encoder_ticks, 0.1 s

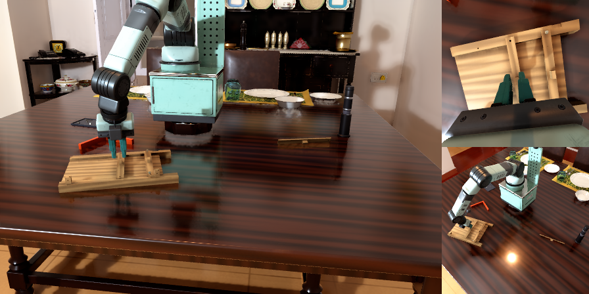R joints -9 65 -23 84 16 54 -36, 480 -103 61, -32 -11 -94, -34 94 0, 17. Camera 1436 313 429, -94 -12 -33, -13 99 1
1942,2784,1791,2999,2225,2661,1643,17

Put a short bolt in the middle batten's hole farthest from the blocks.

1986,2693,1804,3132,2240,2565,1583,17
